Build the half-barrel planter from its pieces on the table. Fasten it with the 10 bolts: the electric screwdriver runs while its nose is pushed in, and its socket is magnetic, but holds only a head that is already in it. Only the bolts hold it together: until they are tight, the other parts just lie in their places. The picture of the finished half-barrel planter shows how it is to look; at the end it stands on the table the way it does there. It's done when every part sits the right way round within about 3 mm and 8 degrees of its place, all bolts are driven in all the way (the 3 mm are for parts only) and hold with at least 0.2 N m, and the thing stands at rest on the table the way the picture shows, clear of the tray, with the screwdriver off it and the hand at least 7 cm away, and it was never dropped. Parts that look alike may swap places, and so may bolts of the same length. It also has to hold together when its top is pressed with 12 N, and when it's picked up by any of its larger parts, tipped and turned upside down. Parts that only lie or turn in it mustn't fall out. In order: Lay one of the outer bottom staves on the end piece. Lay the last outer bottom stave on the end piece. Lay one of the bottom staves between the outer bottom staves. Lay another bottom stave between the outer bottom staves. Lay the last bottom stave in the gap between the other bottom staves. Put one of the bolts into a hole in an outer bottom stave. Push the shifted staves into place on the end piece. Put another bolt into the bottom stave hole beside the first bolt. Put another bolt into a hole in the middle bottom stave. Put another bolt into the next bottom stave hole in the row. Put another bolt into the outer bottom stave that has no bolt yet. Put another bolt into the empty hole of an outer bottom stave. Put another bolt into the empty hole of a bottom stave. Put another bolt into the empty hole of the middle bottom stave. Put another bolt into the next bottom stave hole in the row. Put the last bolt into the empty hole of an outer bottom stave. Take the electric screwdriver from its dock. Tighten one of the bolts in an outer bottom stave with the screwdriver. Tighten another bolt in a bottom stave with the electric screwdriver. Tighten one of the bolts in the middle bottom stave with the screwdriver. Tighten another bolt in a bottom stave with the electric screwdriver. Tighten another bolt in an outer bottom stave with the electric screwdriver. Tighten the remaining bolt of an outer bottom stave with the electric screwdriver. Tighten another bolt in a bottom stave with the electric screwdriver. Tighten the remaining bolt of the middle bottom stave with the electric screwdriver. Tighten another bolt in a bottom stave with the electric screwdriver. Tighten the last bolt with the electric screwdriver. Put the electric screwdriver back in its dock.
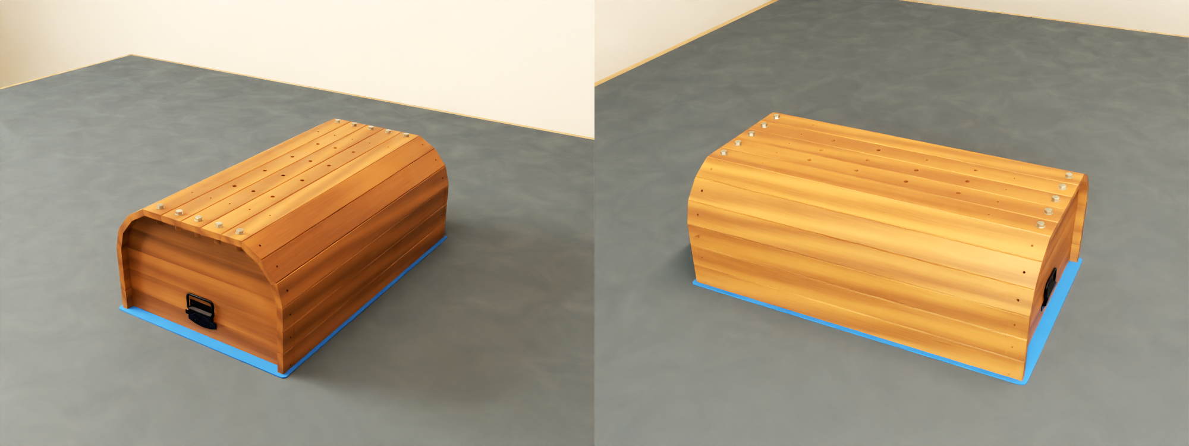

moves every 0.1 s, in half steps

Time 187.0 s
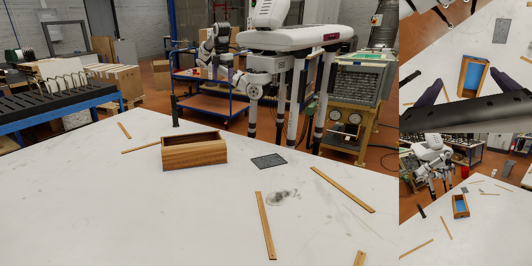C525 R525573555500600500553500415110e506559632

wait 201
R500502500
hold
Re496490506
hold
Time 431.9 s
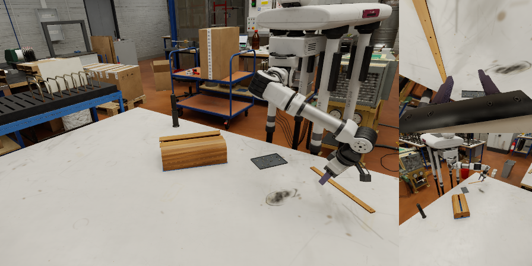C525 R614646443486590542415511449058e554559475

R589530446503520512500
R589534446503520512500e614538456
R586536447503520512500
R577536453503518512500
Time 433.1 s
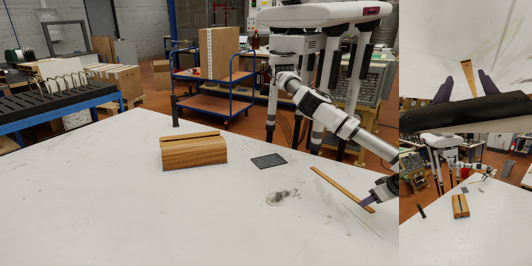C525 R642659426484586549405500469058e598578464

hold
hold
R500500500500502500500
hold
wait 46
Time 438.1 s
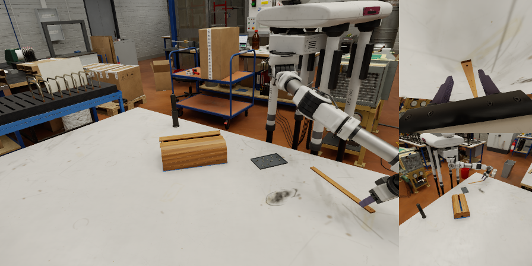C525 R642659426484586549405500470058e598578464

R497500504498500501476
R495500512495500498500
R489502523487500495500
R482502540479500493500
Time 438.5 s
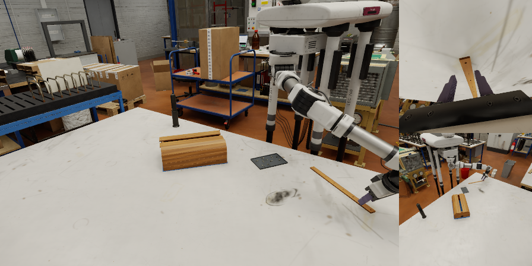C525 R641660429486589543405500469035e592575464

R476504556471500492500
R473504569466500490500
R473504573463500489500
R474502570465500488500
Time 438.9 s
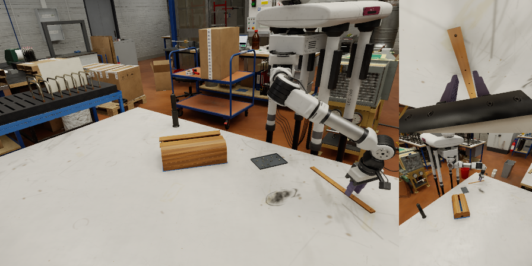C525 R635660443492598520405499469034e570564467

R476502565467500487500
R479502557472500489500
R484504545480500492500
R490508529488500495500
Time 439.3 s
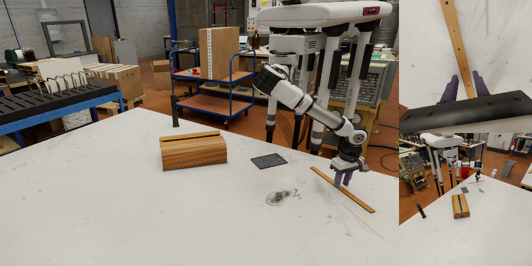C525 R631661454499600502405500470034e558555473

R495514518495500498500
R497514508
R501514502498500501500
R499510498
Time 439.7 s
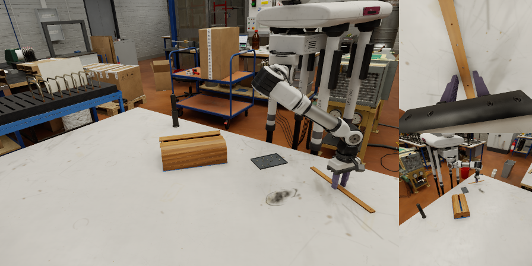C525 R631664455500600500405499470034e557556473

R500506500
hold
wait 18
R500498500
R500496500
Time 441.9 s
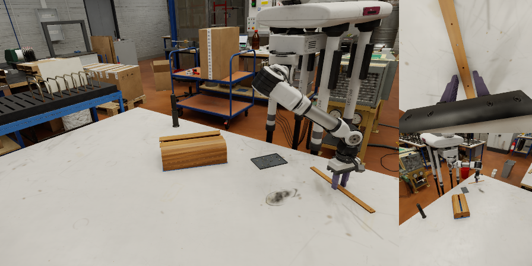C525 R631664455500600500405500470034e557556473

R500496500
hold
R500498500500500500496
hold
hold
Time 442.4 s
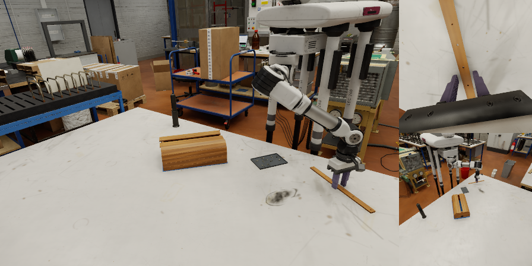C525 R631663455500600500405499470034e557556473

hold
hold
R500500500500500500496
hold
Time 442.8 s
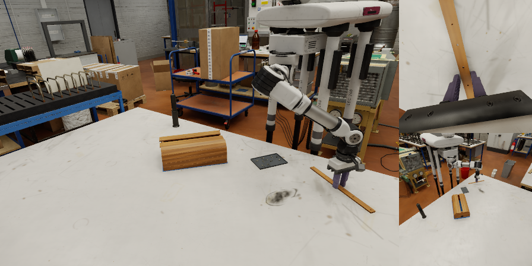C525 R631663455500600500405499470026e557556473

R500500500500500500496
hold
R500500500500500500496
hold
R500500500500500500496
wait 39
R498492501
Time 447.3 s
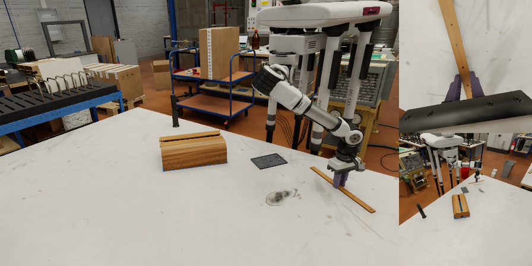C525 R631663455500600500405499470021e557556473

R498474501
R487460504500504500500
R472456511500508500500
R448458521502516499500
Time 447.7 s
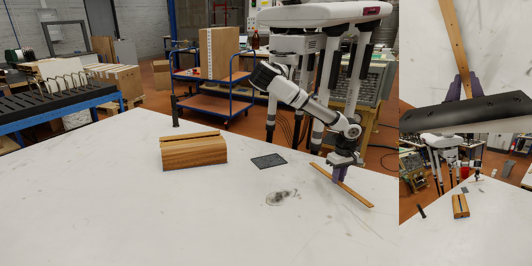C525 R628656456500600499404499472021e554551476

R426454531502522499500
R407456538500526500500e415462572
R400462542500528500500e406478586
R397466544501530502500e401498597
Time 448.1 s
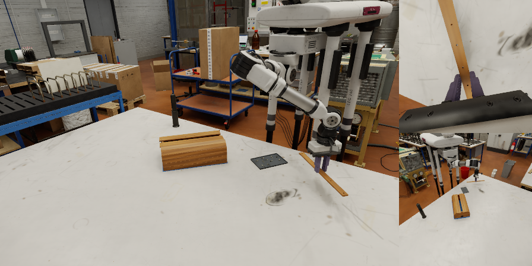C525 R611647464500600499401500490021e537543490

R396468542503530501500e406502608
R396470542500530500500e418494615
R398472543500530500500e424504623
R397474544501530502500
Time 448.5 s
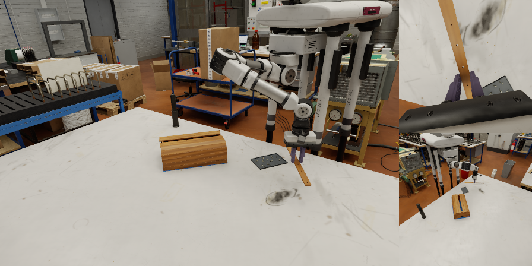C525 R589641472500600499401500511021e519543514

R397476544503530501500e454486629
R396474542500530500500e462496636
R395476544500532500500e467514643
R394480543500532500500
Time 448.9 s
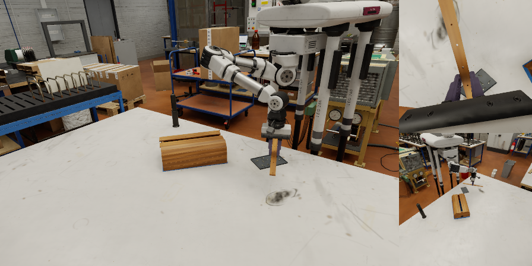C525 R567636481500600500406500533021e510543543

R395482544501530502500
R395480544501530502500
R395480544501532502500e515492613
R394480543500532500500e514524611
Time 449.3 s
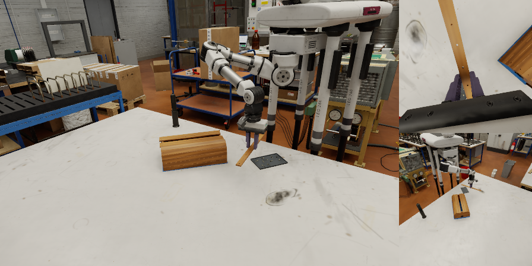C525 R546632491500600500415500553021e511541568

R395482544500530500500
R395484544500530500500e521512583
R392486544501530502500
R392486544501532502500
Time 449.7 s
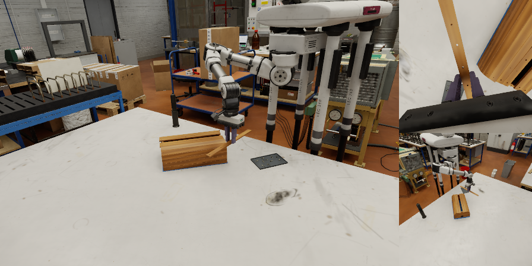C525 R524628500500600500429500570021e515544586

R392488544501532502500
R392488544500530500500
R393490545500530500500
R395492544500532500500
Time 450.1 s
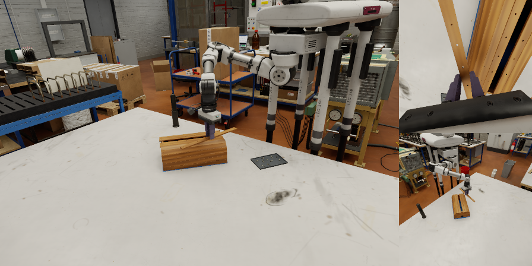C525 R502626509500600500446500584021e519544595

R392494544501532502500
R392496544501530502500
R392498544501530502500
R399502540500530500500
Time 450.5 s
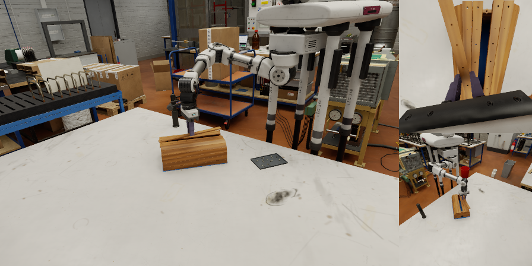C525 R480625518500600500466500594021e520546597

R410508535500526500500
R427512529501520502500
R446514522501516502500
R465510515501510502500
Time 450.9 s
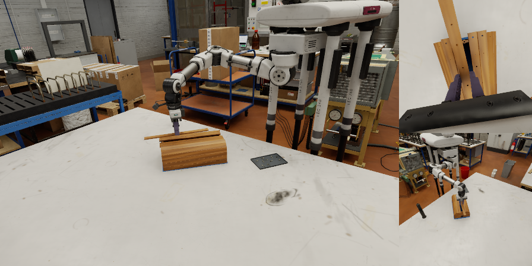C525 R464627525500600500481500598021e518549595

R478508509501506502500
R488504503500504500500
R495502503
R498500501
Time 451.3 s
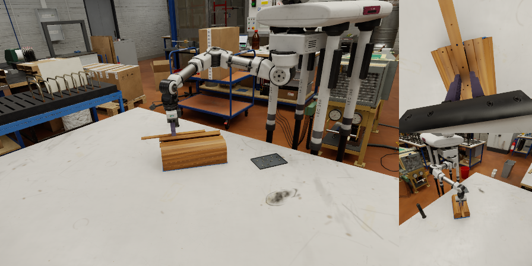C525 R461628526500600500485500599021e517550594

R498500501
hold
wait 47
R494502505
R483506515
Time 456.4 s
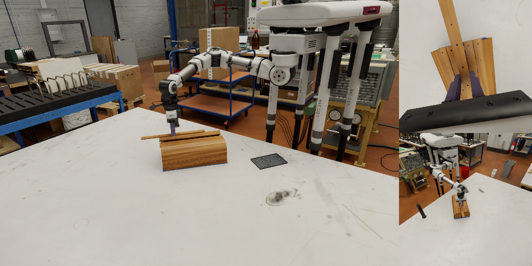C525 R460628526500600500485500599021e517550594

R468510526
R455514535
R453516536501500502500
R465518528
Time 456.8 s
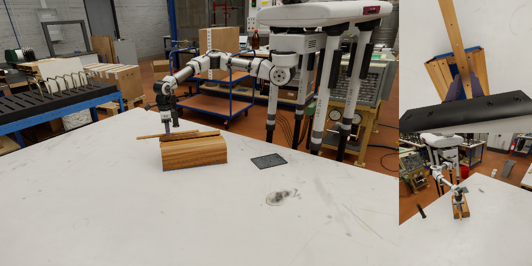C525 R452631533500600500485500599021e516553593

R479518517
R493516508
R497512504
R500508500
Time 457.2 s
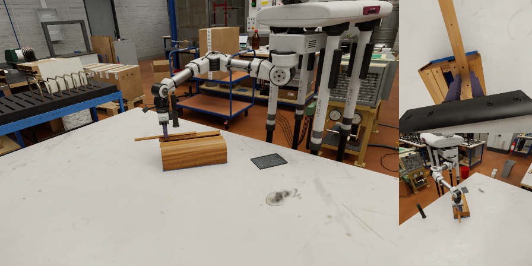C525 R450634535500600501485499599021e516556593

hold
hold
R500500500500500500515
R500500500500500500507
hold
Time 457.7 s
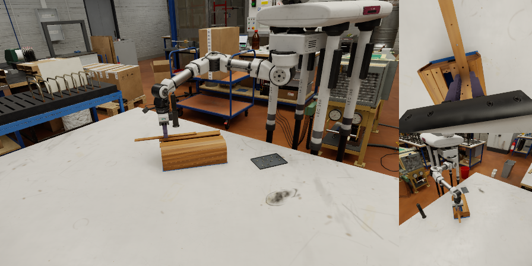C525 R450635535500600501485499599026e516556593

hold
R500500500500500500496
hold
hold
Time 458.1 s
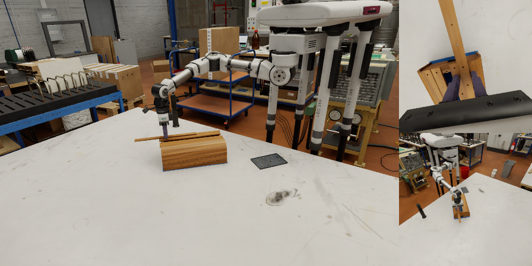C525 R450635535500600501485499599028e516556593

hold
hold
R500500500500500500496
hold
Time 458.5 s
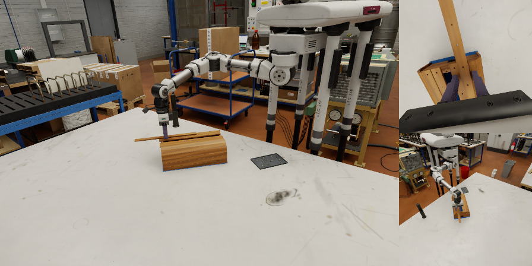C525 R450635535500600501485499599032e516556593

hold
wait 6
R500496500
R497484499
R486478498
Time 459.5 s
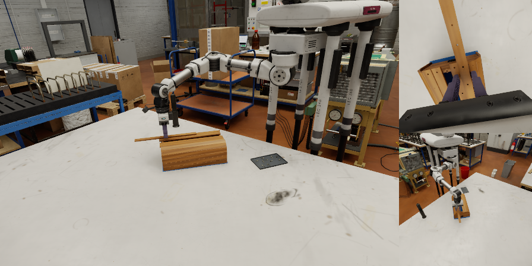C525 R449633535500600501485499599028e516555593

R463480493
R449488491499500498497
R446494490497502499507
R457498494494502501500
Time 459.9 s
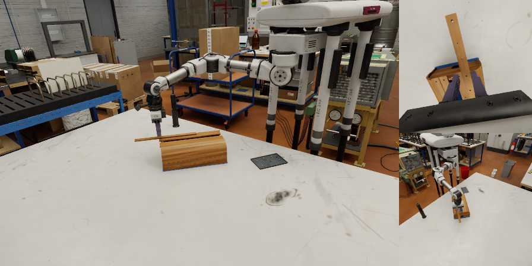C525 R441630534501600500485500599028e513557586

R475500499484500499500
R490502503472500498500
R498504505460500495500
R499504507450500493500
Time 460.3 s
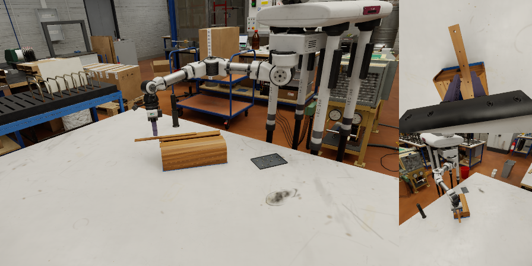C525 R437631534503598482485518597025e513562590

R498504510443500492500
R498504510443500492500
R498502510443500492500
R499500507447500492500
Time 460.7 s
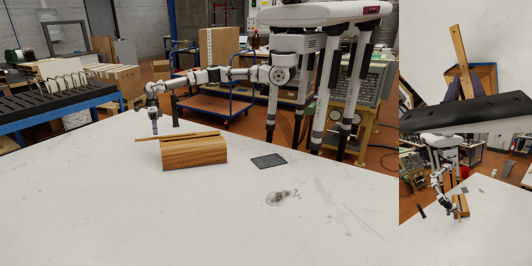C525 R437632535508583445488555582025e518576598

R499500507457500494500
R500502504467500496500
R501506497478500495500
R501514488486500498500
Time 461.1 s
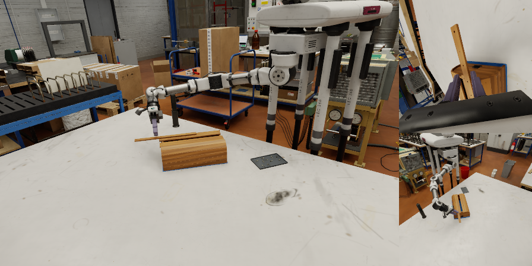C525 R437632536511567426490575566025e519585598

R502520477
R503522474
R505518478
R502512486
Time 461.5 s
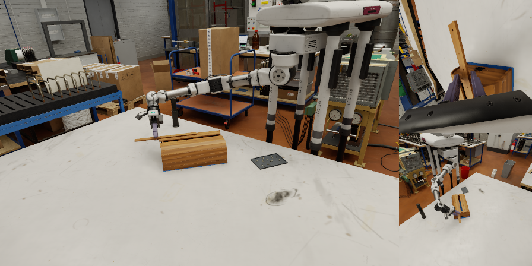C525 R438636532511564424490576564025e519588596

R501506493
R500504496500500500494
hold
hold
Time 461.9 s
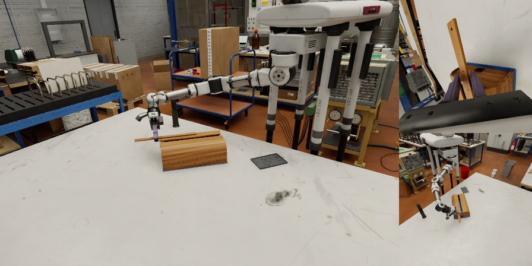C525 R438637530511564424490576564024e519589596

R498498501500500500504
R500498500504500500500
R500500500513500500500
R501500502521500503500
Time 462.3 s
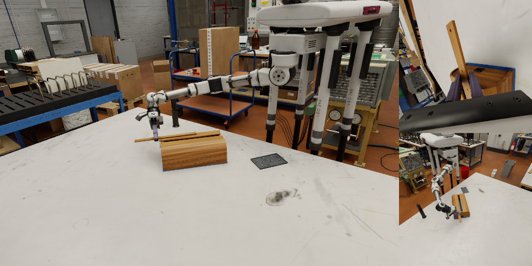C525 R438637531511567427490574567018e519587596

R499500503531500505500
R499500503537500507500
R501498502540500505500
R501498502540500505495
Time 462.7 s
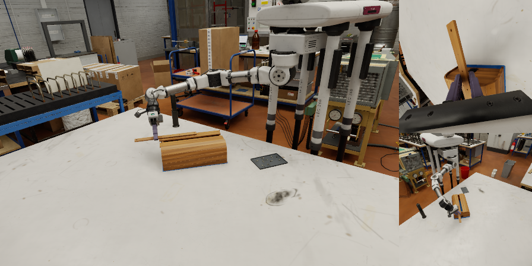C525 R438637531508583445488555582018e517578596

R501498502540500505500
R500498500540500505494
R499496498540500505500
R499496498539500508500
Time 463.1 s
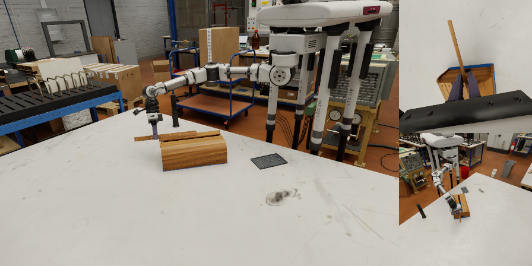C525 R438636531505596471486529595012e514568591

R500496500539500508497
R502496499538500506500
R501498497535500503497
R499500498529500504500
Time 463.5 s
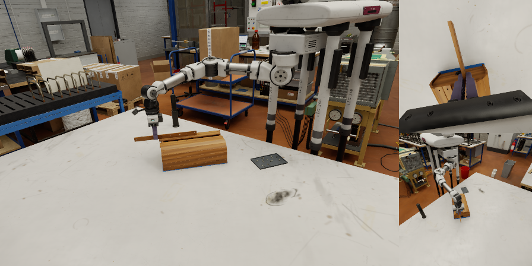C525 R438635531500600497485503599005e511560583

R500500500521500503500
R500498500514500502500
R500498500510500502497
R500500500507500501504
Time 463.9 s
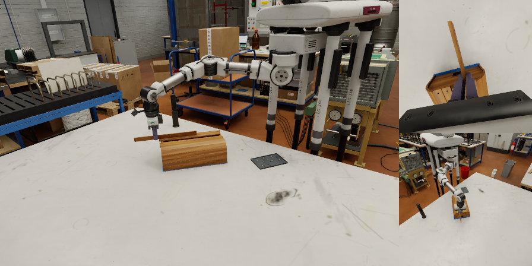C525 R437635531498600509485490598005e510558578

hold
hold
hold
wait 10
R500498500
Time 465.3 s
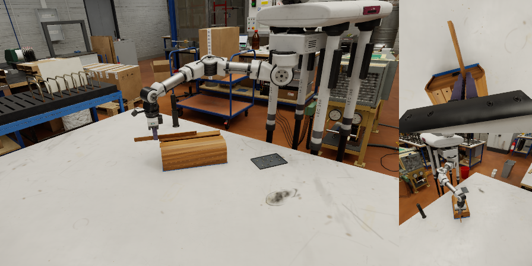C525 R438635531498599511485489598005e510558577

R500496500503500501500
R501494502510500502500
R499498503521500503500
R500500504533500504500
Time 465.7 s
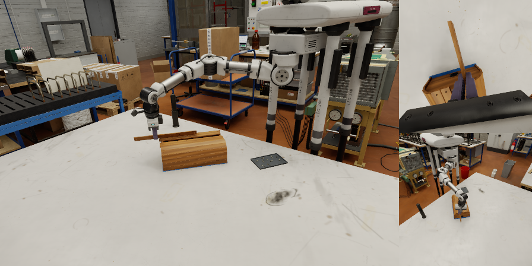C525 R437634531497598521486479597005e509556575

R499502507543500506500
R499500507547500506500
R499498507548500508500
R499498507547500506500
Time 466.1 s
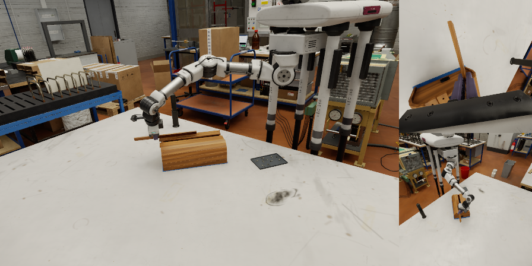C525 R437634533492586551488448585005e507556561

R498498505543500506500
R499498503534500506500
R499496503524498504500
R499496503517500503500
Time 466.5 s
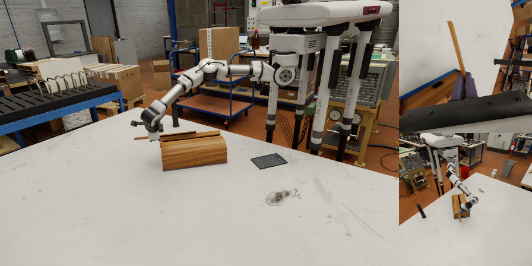C525 R437633533489572569489431571005e506558550

R501498502510500502500
R503502501507500501500
R500504500
R499504498500500500490
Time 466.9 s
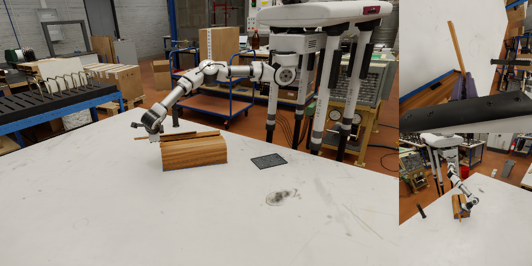C525 R437634533489569572490427568005e506560547

R500502500
R502502499500500500514
R501502497500500500505
R501504497500500500510
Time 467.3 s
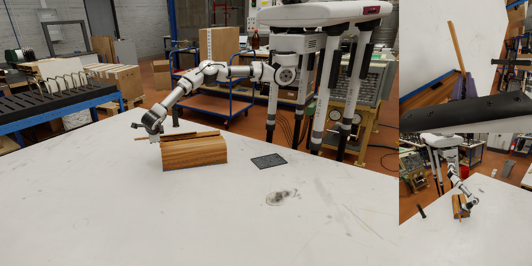C525 R437634533489569571490428568007e506560547

R499502498
R501502497500500500506
R500502496
R501504497500500500509
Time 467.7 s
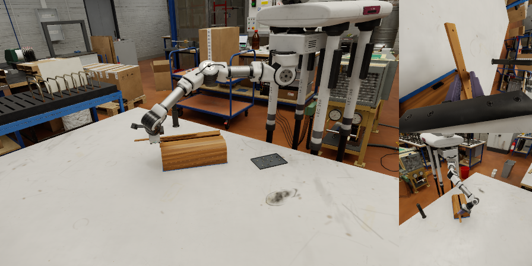C525 R437635532489569571490428568028e506560547

hold
hold
hold
R500496496
R500488487
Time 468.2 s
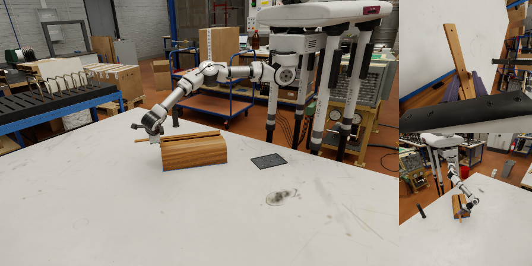C525 R437635532489569571490428568030e506560546

R503480479499500498500
R504478476497500499500
R502482481490500498500
R501490493479500497500
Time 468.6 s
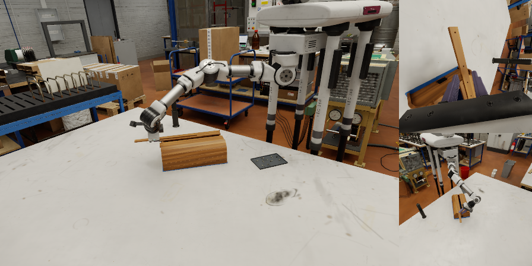C525 R438631528490573568489431572030e507558545

R501498502469500495500
R501500506457500494500
R500500504449500491500
R498498505445500491500
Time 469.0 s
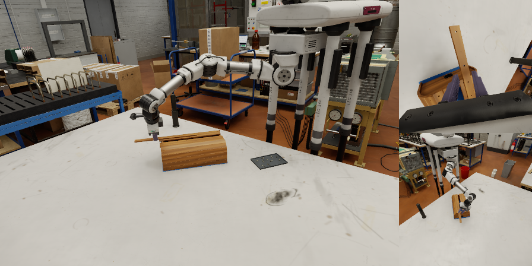C525 R438631529494590543486457589030e507554559

R499496503445500491500
R499494503448500494500
R501496502455500495500
R501496502464500495500
